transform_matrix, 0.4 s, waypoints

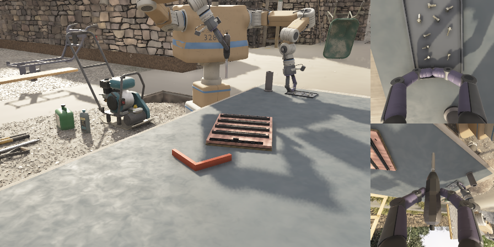R 452 -153 1029, 27 51 -82, -87 50 3, 22, tips 0 -19 145, 0 20 146. L 396 293 761, 18 9 -98, 45 -89 0, 0, tips 0 8 129, 0 -6 130. Base. Camera 1824 -911 1196, -88 35 -33, 38 93 0
right matrix: -0.425 -0.865 0.266 0.452 -0.701 0.500 0.508 -0.153 -0.572 0.029 -0.819 1.029; gripper: 0.022; thumb: 0.000 -0.019 0.145; index: 0.000 0.020 0.146
left matrix: 0.872 0.453 0.183 0.396 0.443 -0.891 0.095 0.293 0.206 -0.002 -0.979 0.761; gripper: 0.000; thumb: 0.000 0.008 0.129; index: 0.000 -0.006 0.130
base: 0.000 0.000 0.000

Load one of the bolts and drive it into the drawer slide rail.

right matrix: -0.426 -0.864 0.268 0.451 -0.703 0.503 0.503 -0.151 -0.569 0.027 -0.822 1.032; gripper: 0.008; thumb: 0.000 0.013 0.129; index: 0.000 -0.025 0.115
left matrix: 0.873 0.453 0.182 0.396 0.443 -0.892 0.095 0.294 0.206 -0.003 -0.979 0.761; thumb: 0.000 0.004 0.127; index: 0.000 -0.001 0.126
